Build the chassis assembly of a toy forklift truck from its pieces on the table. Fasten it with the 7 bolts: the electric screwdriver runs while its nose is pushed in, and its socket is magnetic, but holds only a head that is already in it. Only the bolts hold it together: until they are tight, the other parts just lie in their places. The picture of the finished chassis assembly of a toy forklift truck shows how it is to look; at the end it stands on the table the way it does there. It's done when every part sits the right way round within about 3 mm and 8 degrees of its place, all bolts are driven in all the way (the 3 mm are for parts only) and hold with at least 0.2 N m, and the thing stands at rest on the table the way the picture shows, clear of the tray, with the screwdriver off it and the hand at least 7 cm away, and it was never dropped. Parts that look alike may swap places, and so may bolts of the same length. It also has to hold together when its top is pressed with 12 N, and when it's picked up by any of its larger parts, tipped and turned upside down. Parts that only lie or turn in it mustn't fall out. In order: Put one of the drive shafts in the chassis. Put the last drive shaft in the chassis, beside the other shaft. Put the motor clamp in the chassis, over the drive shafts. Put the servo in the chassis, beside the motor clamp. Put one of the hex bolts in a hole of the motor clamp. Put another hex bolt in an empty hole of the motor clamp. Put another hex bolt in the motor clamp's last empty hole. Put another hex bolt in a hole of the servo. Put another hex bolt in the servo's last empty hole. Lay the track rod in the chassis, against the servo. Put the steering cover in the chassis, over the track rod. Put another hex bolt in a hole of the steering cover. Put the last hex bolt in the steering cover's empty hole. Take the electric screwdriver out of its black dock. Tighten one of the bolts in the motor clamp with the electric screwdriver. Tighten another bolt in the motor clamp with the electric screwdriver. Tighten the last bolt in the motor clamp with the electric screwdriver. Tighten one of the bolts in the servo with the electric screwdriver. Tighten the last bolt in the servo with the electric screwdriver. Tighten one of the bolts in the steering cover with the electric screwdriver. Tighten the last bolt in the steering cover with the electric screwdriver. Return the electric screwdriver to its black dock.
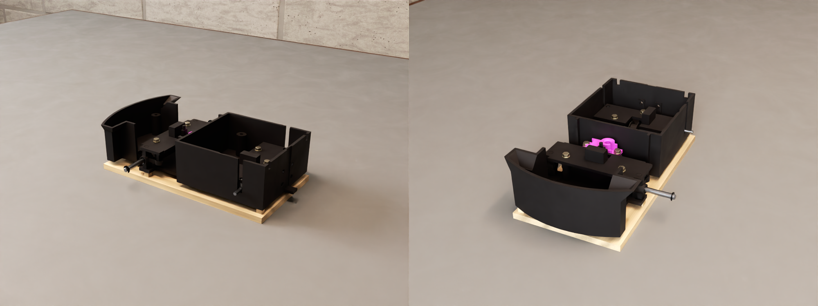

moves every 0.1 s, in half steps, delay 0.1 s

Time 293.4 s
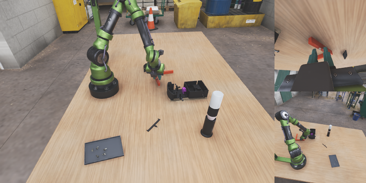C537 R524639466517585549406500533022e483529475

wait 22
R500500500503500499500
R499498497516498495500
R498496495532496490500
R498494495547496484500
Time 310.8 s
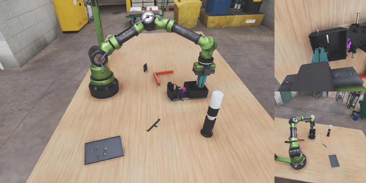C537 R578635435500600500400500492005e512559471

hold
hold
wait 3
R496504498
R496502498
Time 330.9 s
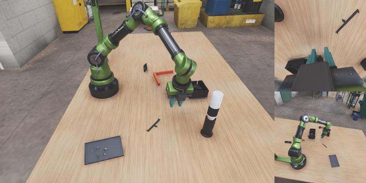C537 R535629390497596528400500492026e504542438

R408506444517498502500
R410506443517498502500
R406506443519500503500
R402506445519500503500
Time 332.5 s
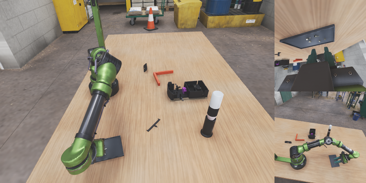C537 R453637349492569572401500490026e472573379

R488512498
R498504499500500500500
hold
hold
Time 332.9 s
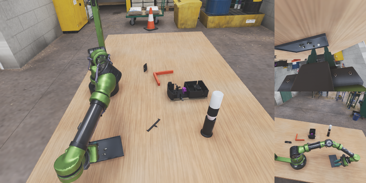C537 R449640348492567574401500490026e471579378

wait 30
R500500500500500500484
hold
hold
hold
hold
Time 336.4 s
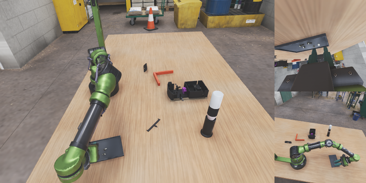C537 R450640348492567574401500490015e471579378

hold
R500502500
R499508502500502500500
R500514504500504500500
R500514504
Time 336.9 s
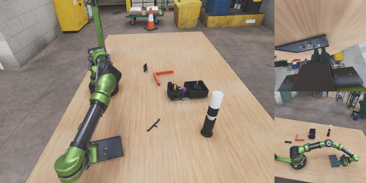C537 R449640348493567574400500490010e471579378

R502512501500502500500
R500508500500502500500
R500506500
hold
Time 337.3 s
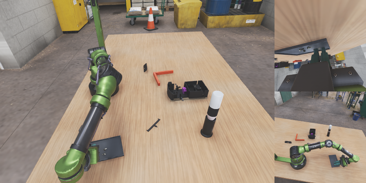C537 R450643349494567574400500492010e472581378

hold
hold
R500500500500500500490
hold
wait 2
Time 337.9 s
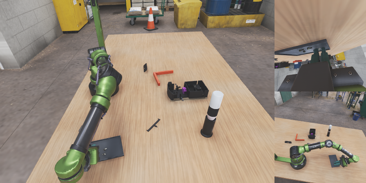C537 R450643349494567574400500492007e472581378

hold
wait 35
R500498500
R500496500
R500482500
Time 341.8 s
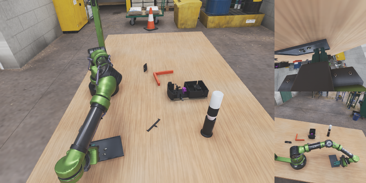C537 R450643349494567574400500492006e472581378

R500464500
R501452498e499472506
R501448498
R500458500e498478504
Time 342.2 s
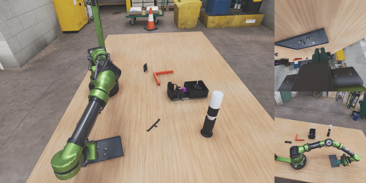C537 R450635348494567574400500492006e471576378

R500478500
hold
hold
hold
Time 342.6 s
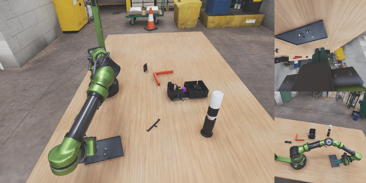C537 R450631348494567574400500492006e471573379

hold
R502500501
R512496504
R525490509500502500500
R543486514e518472517
R558482522e522460523
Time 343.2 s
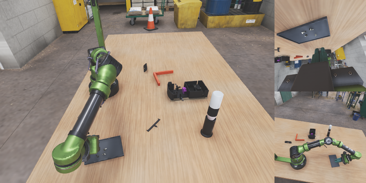C537 R453630350495567574400500493006e473572380

R574478531500502500500e530452532
R587476540e536450539
R600478551500504500500e536446547
R608480565e537442554
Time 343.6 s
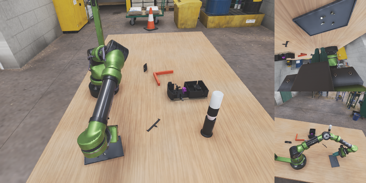C537 R470625357496567574400500494006e479563386

R615480577500504500500e535440562
R619480591500506500500e531440569
R621480605502510501500e526438575
R618480620503512499500e518438580
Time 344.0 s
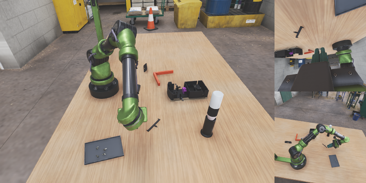C537 R498620378499567574400499499006e488547404

R613480633501512498500e508436586
R602478645500514500500e495434590
R588478654500516500500e479436591
R572478659500518500500e465438586
